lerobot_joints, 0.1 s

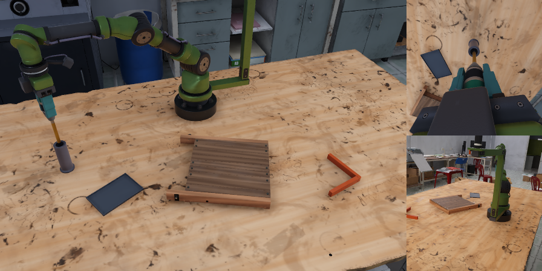R joints 56 46 -31 45 -15 114 -46, 201 -506 242, 0 -1 -100, -93 -37 1, 35. Camera 1163 -335 857, -74 23 -64, 30 95 0
{"j1.pos": 55.7, "j2.pos": 46.1, "j3.pos": -31.4, "j4.pos": 44.6, "j5.pos": -15.4, "j6.pos": 113.6, "j7.pos": -46.5, "grip.pos": 37}

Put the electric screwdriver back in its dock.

{"j1.pos": 55.5, "j2.pos": 45.9, "j3.pos": -31.4, "j4.pos": 45.6, "j5.pos": -14.9, "j6.pos": 112.3, "j7.pos": -46.0, "grip.pos": 1}
